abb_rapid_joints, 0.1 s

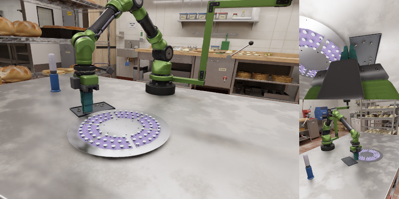R joints 21 42 11 89 -25 58 1, 471 -109 30, 1 1 -100, -39 -92 -1, 7. Camera 933 319 263, -88 -36 -30, -39 92 5
MoveAbsJ [20.6,42.4,10.7,88.5,-24.6,58.0,0.7], vmax, fine, tool0;
g_MoveTo 6.5;

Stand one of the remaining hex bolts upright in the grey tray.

MoveAbsJ [20.6,42.4,10.7,88.9,-24.5,57.4,1.0], vmax, fine, tool0;
g_MoveTo 7.4;
